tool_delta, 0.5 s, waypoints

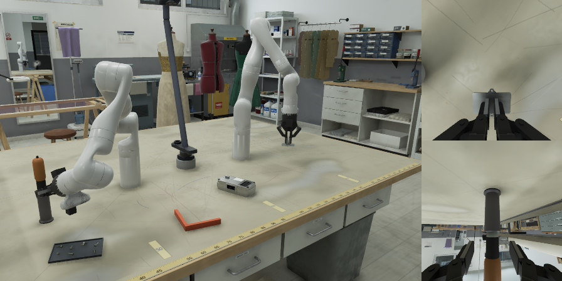R -538 463 1048, -70 42 58, -64 0 -77, 59. L 410 468 1713, 1 100 1, 97 -1 -22, 6. Camera 599, 0 27 96, 100 0 0

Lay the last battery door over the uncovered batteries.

R500500500500500500500 L371451486500499568494
